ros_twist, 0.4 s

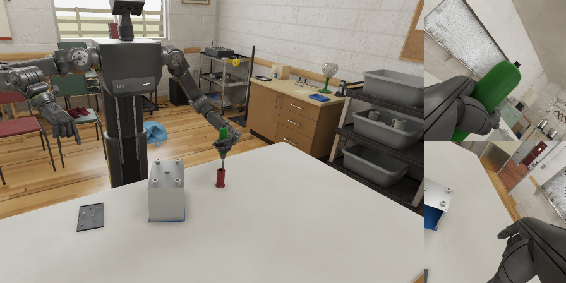R 453 -330 392, 0 0 -100, 82 57 0, 61, tips 13 -10 103, 13 89 104, 5 37 63, -8 34 55, -18 33 50. L 430 248 244, -1 -100 6, -97 -1 -23, 0, tips 13 -46 98, 17 -67 108, 3 -36 103, -10 -58 102, -23 -59 92. Base. Camera 1346 -381 791, -75 50 -44, 53 84 5

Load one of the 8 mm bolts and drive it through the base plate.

right_twist: {linear: {x: 0.000, y: 0.000, z: 0.000}, angular: {x: 0.00, y: 0.00, z: 0.00}}
right_gripper: {position: 0.061}
right_thumb: {thumb_x: 0.000, thumb_y: 0.000, thumb_z: 0.000}
right_index: {index_x: 0.000, index_y: 0.000, index_z: 0.000}
right_middle: {middle_x: 0.000, middle_y: 0.000, middle_z: 0.000}
right_ring: {ring_x: 0.000, ring_y: 0.000, ring_z: 0.000}
right_little: {little_x: 0.000, little_y: 0.000, little_z: 0.000}
left_twist: {linear: {x: 0.001, y: -0.002, z: 0.050}, angular: {x: 0.00, y: 0.00, z: 0.00}}
left_gripper: {position: 0.000}
left_thumb: {thumb_x: 0.000, thumb_y: 0.000, thumb_z: 0.000}
left_index: {index_x: 0.000, index_y: 0.000, index_z: 0.000}
left_middle: {middle_x: 0.000, middle_y: 0.000, middle_z: 0.000}
left_ring: {ring_x: 0.000, ring_y: 0.000, ring_z: 0.000}
left_little: {little_x: 0.001, little_y: 0.001, little_z: 0.000}
cmd_vel: {linear: {x: 0.000, y: 0.000}, angular: {z: 0.000}}
